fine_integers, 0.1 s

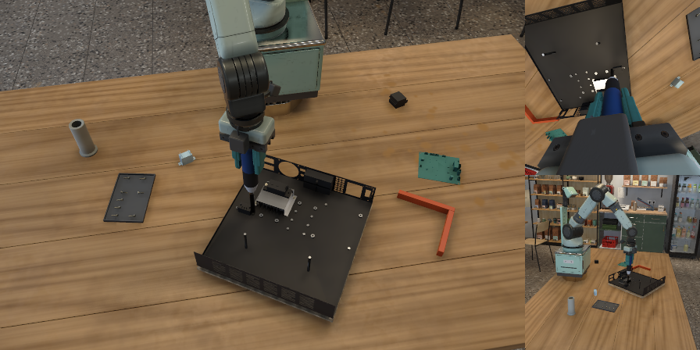R 434 -111 198, -1 1 -100, -53 -85 0, 32. Camera 1050 -164 892, -64 8 -76, 15 99 -2
43393,-11106,19815,-30166,8621,197,3243

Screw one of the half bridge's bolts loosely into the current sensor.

43063,-11250,19715,-30197,8650,130,2243
